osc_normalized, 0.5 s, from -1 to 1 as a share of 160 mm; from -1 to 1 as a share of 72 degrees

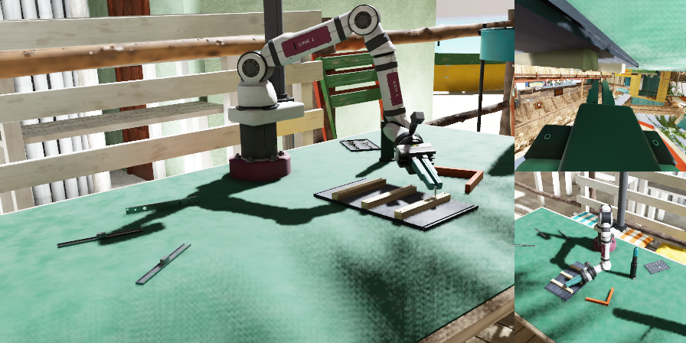R 495 93 51, 81 -50 -30, 53 85 1, 6. Camera 1165 -850 396, -78 56 -26, 60 80 -5

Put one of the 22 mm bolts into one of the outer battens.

[0.003, 0.004, -0.033, 0.000, 0.000, 0.000, 0.50]
